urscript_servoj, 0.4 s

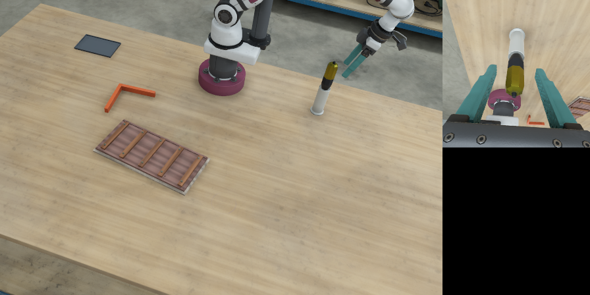R joints -89 39 70 -36 108 142, 16 407 966, 2 -33 -94, 100 4 0, 58. Camera 1196 291 1781, -65 -14 -75, -31 95 9
servoj([-1.5499, 0.6881, 1.2303, -0.6257, 1.8885, 2.4817])
rq_move(69)

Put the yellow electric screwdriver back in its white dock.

servoj([-1.5557, 0.8505, 0.7961, -0.8655, 2.3056, 2.2393])
